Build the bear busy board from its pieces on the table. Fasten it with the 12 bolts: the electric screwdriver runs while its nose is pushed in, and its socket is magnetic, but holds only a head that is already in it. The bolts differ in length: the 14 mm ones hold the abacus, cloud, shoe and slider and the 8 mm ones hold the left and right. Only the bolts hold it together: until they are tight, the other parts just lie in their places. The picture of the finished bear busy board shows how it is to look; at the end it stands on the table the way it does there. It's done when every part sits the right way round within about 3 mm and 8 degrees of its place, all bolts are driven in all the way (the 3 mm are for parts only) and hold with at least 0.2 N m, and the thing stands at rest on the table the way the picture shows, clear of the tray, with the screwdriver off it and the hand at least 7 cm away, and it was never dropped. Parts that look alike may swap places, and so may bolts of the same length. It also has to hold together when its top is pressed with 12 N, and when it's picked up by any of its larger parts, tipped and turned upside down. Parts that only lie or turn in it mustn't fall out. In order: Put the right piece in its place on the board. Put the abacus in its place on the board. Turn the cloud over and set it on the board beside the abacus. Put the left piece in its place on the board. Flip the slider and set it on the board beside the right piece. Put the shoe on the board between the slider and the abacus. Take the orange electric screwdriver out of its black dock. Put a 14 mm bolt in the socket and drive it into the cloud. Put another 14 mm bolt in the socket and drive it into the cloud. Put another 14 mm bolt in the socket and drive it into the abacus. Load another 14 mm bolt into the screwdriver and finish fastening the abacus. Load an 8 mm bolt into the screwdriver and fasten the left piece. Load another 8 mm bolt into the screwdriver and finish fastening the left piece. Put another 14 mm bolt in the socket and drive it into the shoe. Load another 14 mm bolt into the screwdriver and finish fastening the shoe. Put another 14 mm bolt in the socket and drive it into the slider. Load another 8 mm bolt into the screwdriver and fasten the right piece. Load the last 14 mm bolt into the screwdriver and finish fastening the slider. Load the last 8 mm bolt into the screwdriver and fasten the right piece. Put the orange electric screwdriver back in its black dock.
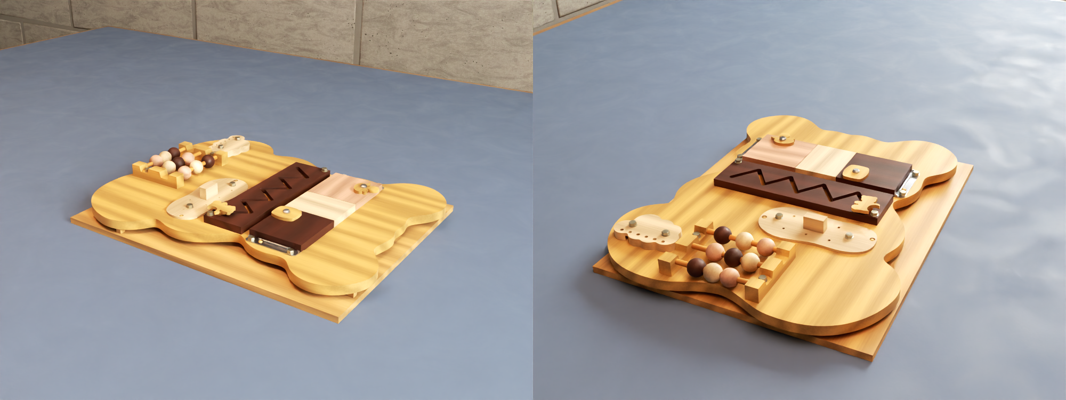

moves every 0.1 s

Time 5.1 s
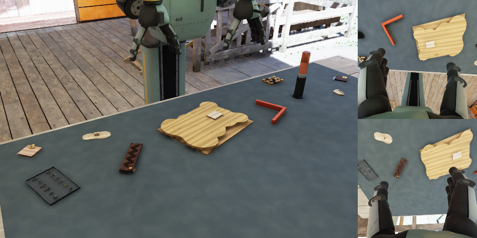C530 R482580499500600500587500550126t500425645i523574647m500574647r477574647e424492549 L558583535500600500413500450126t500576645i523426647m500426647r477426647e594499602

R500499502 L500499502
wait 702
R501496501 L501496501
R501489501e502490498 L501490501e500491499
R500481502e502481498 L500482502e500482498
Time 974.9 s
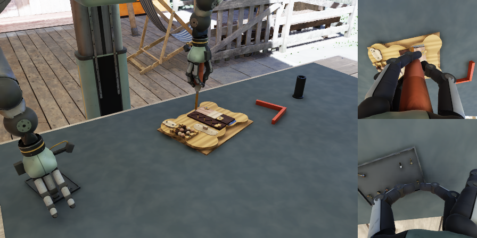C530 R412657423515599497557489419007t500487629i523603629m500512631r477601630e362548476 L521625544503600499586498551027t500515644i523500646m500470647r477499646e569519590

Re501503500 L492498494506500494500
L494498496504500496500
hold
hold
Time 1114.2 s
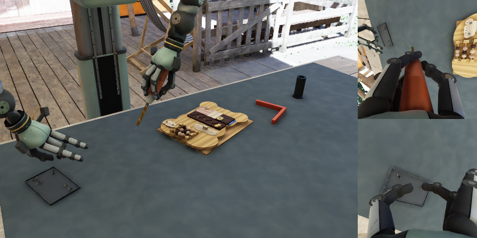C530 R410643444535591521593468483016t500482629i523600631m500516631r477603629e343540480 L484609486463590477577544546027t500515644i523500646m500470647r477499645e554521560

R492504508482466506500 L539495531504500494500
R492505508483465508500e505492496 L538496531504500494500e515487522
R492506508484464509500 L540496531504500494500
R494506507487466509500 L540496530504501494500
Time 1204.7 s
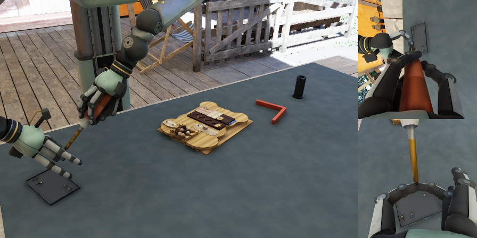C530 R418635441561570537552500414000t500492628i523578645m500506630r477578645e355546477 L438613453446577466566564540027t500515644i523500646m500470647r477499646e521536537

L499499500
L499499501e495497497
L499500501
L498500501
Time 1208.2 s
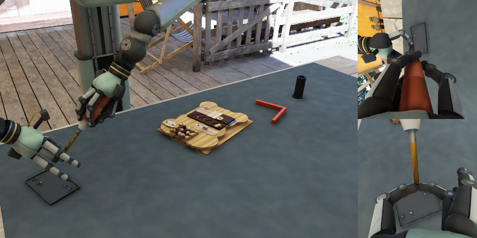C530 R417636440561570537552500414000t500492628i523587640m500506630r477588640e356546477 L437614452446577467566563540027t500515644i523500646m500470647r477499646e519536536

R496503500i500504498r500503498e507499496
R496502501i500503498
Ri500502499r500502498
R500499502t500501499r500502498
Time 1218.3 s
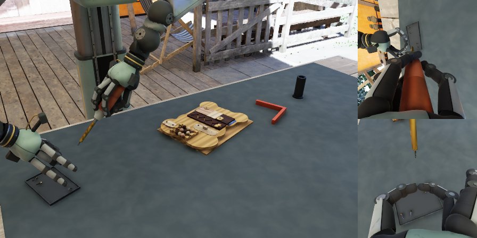C530 R416638439560571537551501414002t500490629i523599632m500510631r477600632e358546476 L450609460448579468568561541027t500515644i523500646m500470647r477499646e530532541

R491503502497504511500 L546496526504500494500
R484506501495508518500i500503498r500502498 L545498525504500494500
R481507499493511524500m500501500 L545499523504500494500
R478509500492514526500r500501499 L545499523504500494500
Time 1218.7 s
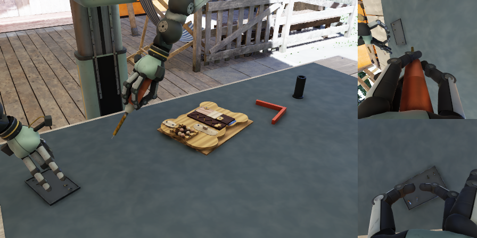C530 R408642439540588524538507408007t500487629i523603629m500512630r477602630e348544479 L470609470456585472573552544027t500515644i523500646m500470647r477499646e542527549

R477510500490515527500 L546497526504501494500e521485517
R477510500489515526500 L547495527504501494500
R478511500488514524500e500499499 L548495526504500494500
R483514500489511518500 L548495526504500494500
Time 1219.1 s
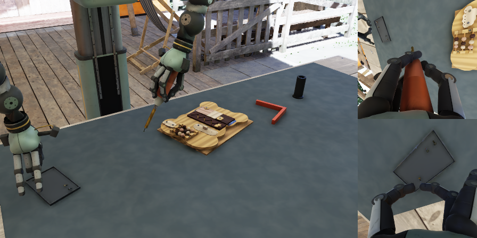C530 R398647438508600503515502401007t500487629i523603629m500512630r477602629e343543481 L492608480464590477577543547027t500515644i523500646m500470647r477499646e552521558

R491517500492507512500 L546495526504500494500e516485520
R496519500496504506500 L544496525504500494500
R498520500 L547497524504500494500
R500514500500500501500 L546497525504500494500
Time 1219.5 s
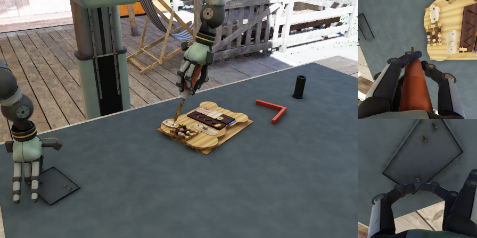C530 R396656437500600498509498400007t500487629i523603629m500512630r477602629e346547481 L512607491472594482581533549027t500515644i523500646m500470647r477499646e560516568

R500505501 L544498526503500494500e510489518
Re504500499 L544498526503500494500
R500499502 L547499525504500494500e507491516
Re501504499 L540503522504500495500
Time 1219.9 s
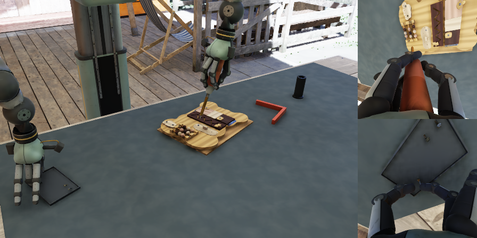C530 R396657437500600498509498400008t500487629i523603629m500512630r477602629e348547481 L532607501481597487583523550027t500515644i523500646m500470647r477499646e564512577

L531507516502500496500e503497508
Re501504499 L518518514502500497500
L511520506e499507497
Re501504499 L503526506501500499500
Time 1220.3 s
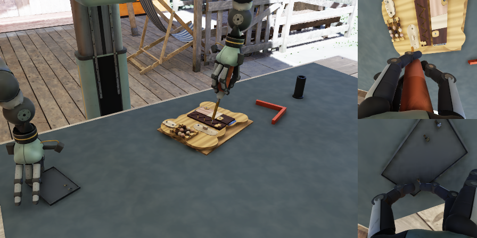C530 R396657437500600498509498400008t500487629i523603629m500512630r477602629e348547481 L540615505484598489584519551027t500515644i523500646m500470647r477499646e566514580

L501522501e497510492
L499518503
hold
hold
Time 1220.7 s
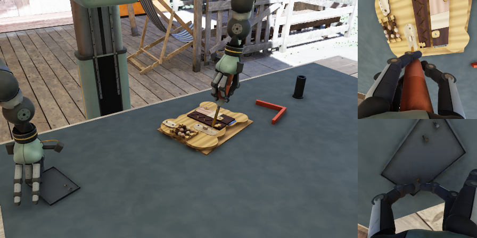C530 R396657437500600498509498400008t500487629i523603629m500512630r477602629e347547481 L540622505484598490584519551027t500515644i523500646m500470647r477499646e565517579

hold
hold
hold
hold
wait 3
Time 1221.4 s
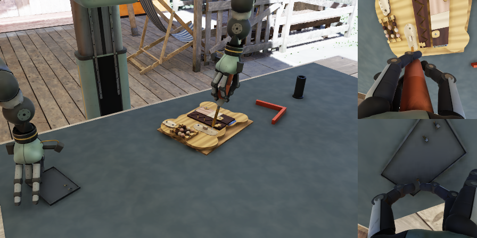C530 R396657437500600498509498400008t500487629i523603629m500512630r477602629e347548481 L540622505484598489584519551027t500515644i523500646m500470647r477499646e565517579

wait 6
R500499501
hold
hold
hold
hold
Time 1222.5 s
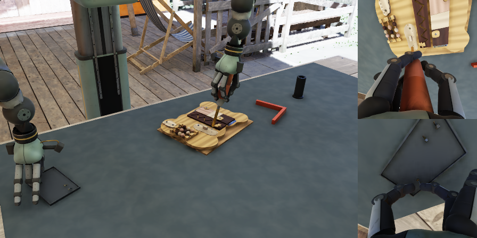C530 R396657437500600498509498400008t500487629i523603629m500512630r477602629e347548481 L540622505484598489584519551027t500515644i523500646m500470647r477499646e565517579

hold
hold
hold
hold
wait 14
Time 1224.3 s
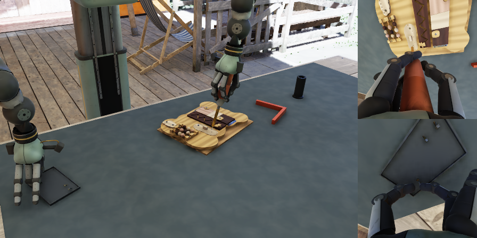C530 R396657437500600498509498400008t500487629i523603629m500512630r477602629e347548481 L540622505484598489584519551027t500515644i523500646m500470647r477499646e565517579

hold
hold
hold
hold
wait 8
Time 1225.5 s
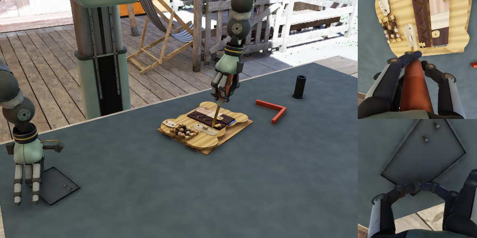C530 R396657437500600498509498400008t500487629i523603629m500512630r477602629e347548481 L540622505484598489584519551027t500515644i523500646m500470647r477499646e565517579

hold
hold
hold
hold
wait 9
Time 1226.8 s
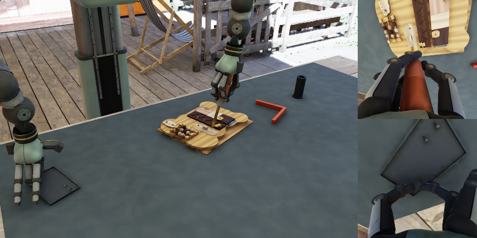C530 R396657437500600498509498400008t500487629i523603629m500512630r477602629e347548481 L540622505484598489584519551027t500515644i523500646m500470647r477499646e565517579

hold
hold
hold
hold
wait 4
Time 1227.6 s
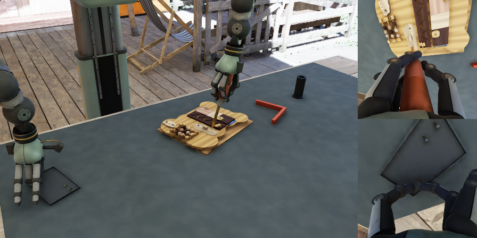C530 R396657437500600498509498400008t500487629i523603629m500512630r477602629e347548481 L540622505484598489584519551027t500515644i523500646m500470647r477499646e565517579

hold
hold
hold
hold
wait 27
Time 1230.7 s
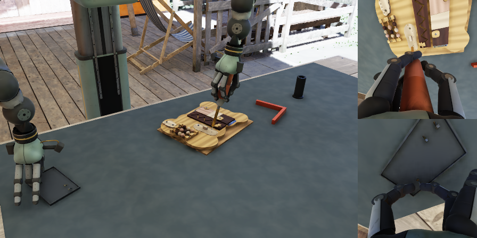C530 R396657437500600498509498400008t500487629i523603629m500512630r477602629e347548481 L540622505484598489584519551027t500515644i523500646m500470647r477499646e565517579

L500501502
L499504503499500499500
L499505503
L500502503
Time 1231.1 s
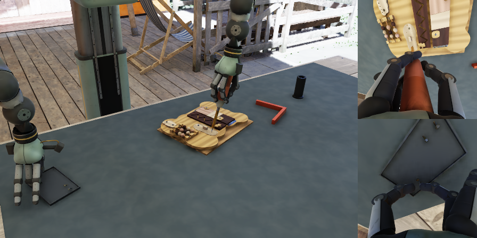C530 R396657437500600498509498400008t500487629i523603629m500512630r477602629e347548481 L540623506485598489584518551027t500515644i523500646m500470647r477499646e565518579

L500500502500500499500
L499499501501500499500
L496499499502500497500
L494497497503500495500
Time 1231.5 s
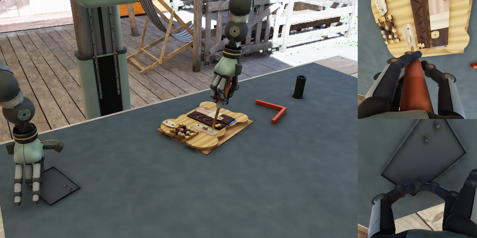C530 R396657437500600498509498400008t500487629i523603629m500512630r477602629e347548481 L539624506488599490585516551027t500515644i523500646m500470647r477499646e564518577

L492497497504500494500
L491497496505500493500
L489497496505500492500
L489497496504500492500
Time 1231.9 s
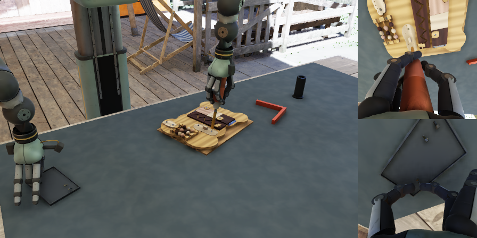C530 R396657437500600498509498400008t500487629i523603629m500512630r477602629e348548481 L536623504498600497586503552027t500515644i523500646m500470647r477499646e560517568

L489497496505500492500
L489497495505500492500
L492497497503500494500
L497498499
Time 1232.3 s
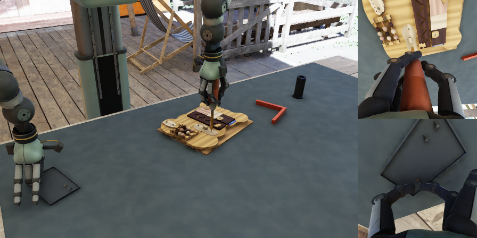C530 R396657437500600498509498400008t500487629i523603629m500512630r477602629e347548481 L532623501509600503585491551027t500515644i523500646m500470647r477499646e553517558

hold
L500499502500500501500
L500498502
hold
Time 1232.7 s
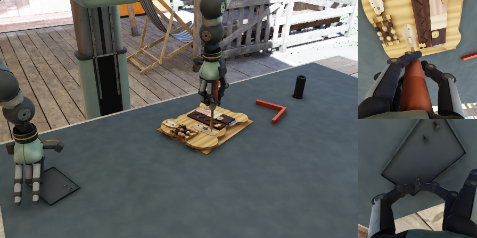C530 R396657437500600498509498400008t500487629i523603629m500512630r477602629e347548481 L532623501509600503585490552027t500515644i523500646m500470647r477499646e553517558

hold
hold
hold
hold
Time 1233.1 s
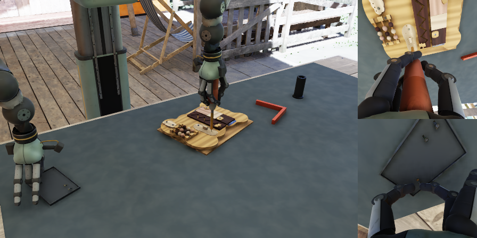C530 R396657437500600498509498400008t500487629i523603629m500512630r477602629e347548481 L531623501509600503585490552027t500515644i523500646m500470647r477499646e553517558

hold
hold
hold
hold
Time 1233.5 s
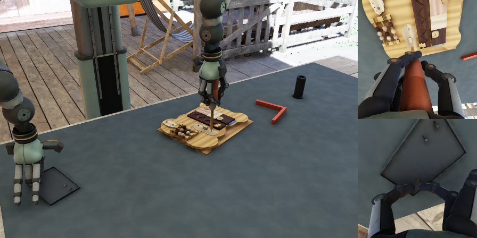C530 R396657437500600498509498400008t500487629i523603629m500512630r477602629e347548481 L531623501509600503585490552027t500515644i523500646m500470647r477499646e553517558

hold
hold
hold
hold
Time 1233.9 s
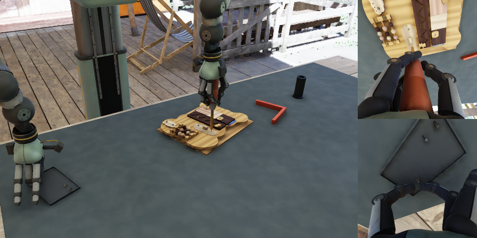C530 R396657437500600498509498400008t500487629i523603629m500512630r477602629e347548481 L532623501509600503585490552027t500515644i523500646m500470647r477499646e553517558

hold
hold
hold
hold
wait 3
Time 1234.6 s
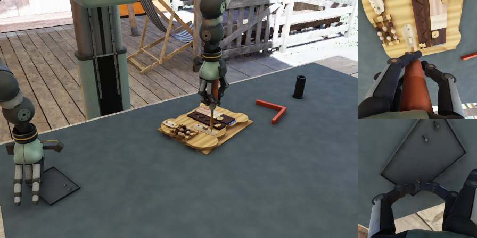C530 R396657437500600498509498400008t500487629i523603629m500512630r477602629e347548481 L532623501509600503585490552027t500515644i523500646m500470647r477499646e553517558

hold
hold
hold
hold
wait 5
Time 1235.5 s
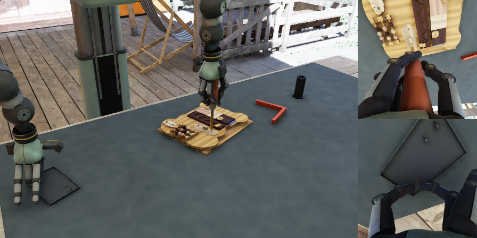C530 R396657437500600498509498400008t500487629i523603629m500512630r477602629e347548481 L532623501509600503585490552027t500515644i523500646m500470647r477499646e553517558

hold
hold
hold
hold
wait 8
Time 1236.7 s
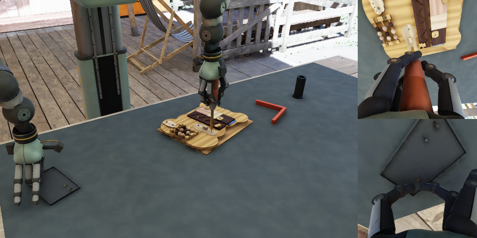C530 R396657437500600498509498400008t500487629i523603629m500512630r477602629e347548481 L532623501509600503585490552027t500515644i523500646m500470647r477499646e553517558

hold
hold
hold
hold
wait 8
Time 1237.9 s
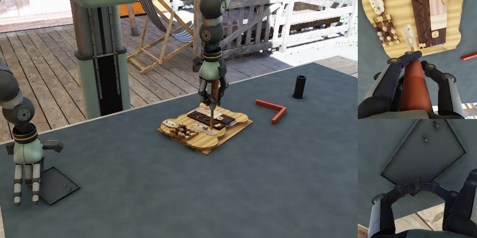C530 R396657437500600498509498400008t500487629i523603629m500512630r477602629e347548481 L532623501509600503585490552027t500515644i523500646m500470647r477499646e553517558

hold
hold
hold
hold
hold
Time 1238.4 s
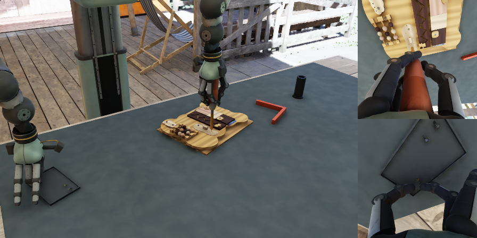C530 R396657437500600498509498400008t500487629i523603629m500512630r477602629e347548481 L532623501509600503585490552027t500515644i523500646m500470647r477499646e553517558

hold
hold
hold
hold
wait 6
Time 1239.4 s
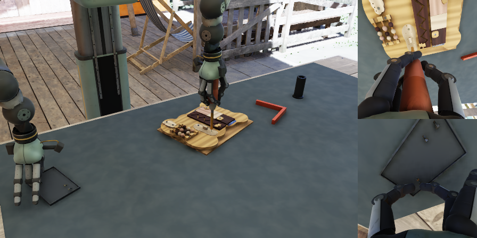C530 R396657437500600498509498400008t500487629i523603629m500512630r477602629e347548481 L531623501509600503585490552027t500515644i523500646m500470647r477499646e553517558

hold
hold
hold
L500499502
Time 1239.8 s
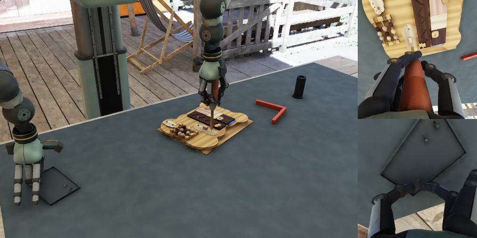C530 R396657437500600498509498400008t500487629i523603629m500512630r477602629e347548481 L532623501509600503585490552027t500515644i523500646m500470647r477499646e553517558

L500501502
L500503501
L500503501
hold
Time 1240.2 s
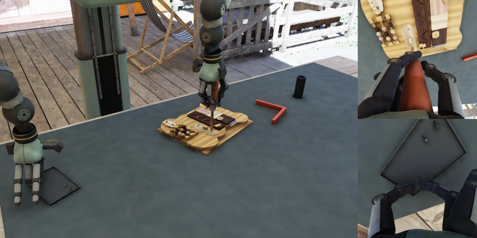C530 R396657437500600498509498400008t500487629i523603629m500512630r477602629e347548481 L532624501509600503585490552027t500515644i523500646m500470647r477499646e553518558

L500501501
L499502501
L499502502
L500503502
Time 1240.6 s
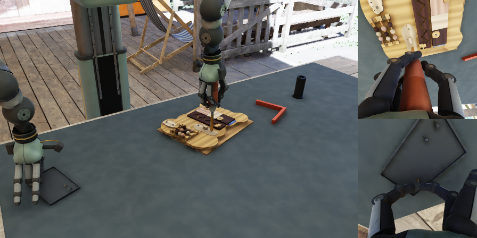C530 R396657437500600498509498400008t500487629i523603629m500512630r477602629e348548481 L531625501510599503585490552027t500515644i523500646m500470647r477499646e552518558

hold
hold
L500503502
hold
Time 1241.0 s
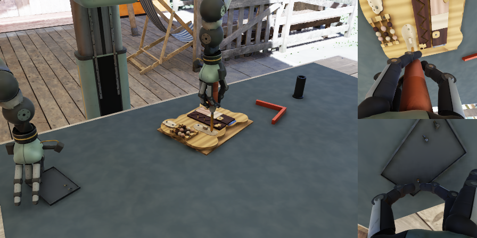C530 R396657437500600498509498400008t500487629i523603629m500512630r477602629e348548481 L532625501510599503585490552027t500515644i523500646m500470647r477499646e552518558

hold
hold
hold
hold
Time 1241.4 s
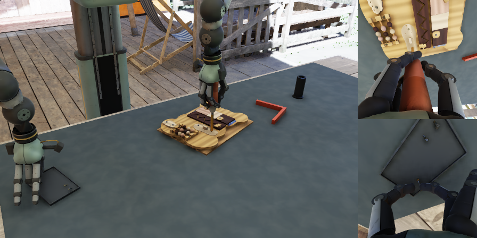C530 R396657437500600498509498400008t500487629i523603629m500512630r477602629e348548481 L532625501509600503585490552027t500515644i523500646m500470647r477499646e552518558

Le501526507
L499503502
hold
R500504501499501500500
